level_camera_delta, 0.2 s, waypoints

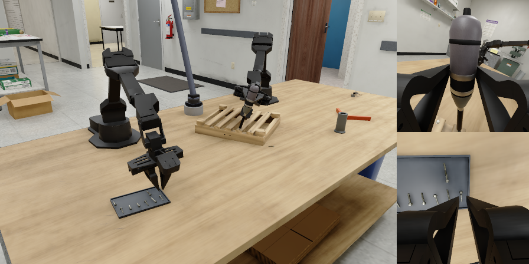R -107 471 747, 9 100 5, 85 -10 51, 11. L 203 334 1156, -26 -2 -96, -93 -27 26, 35. Camera 512, 0 37 93, 100 0 0

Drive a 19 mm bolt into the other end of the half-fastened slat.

R501508498501500499500 L500500500500500500490
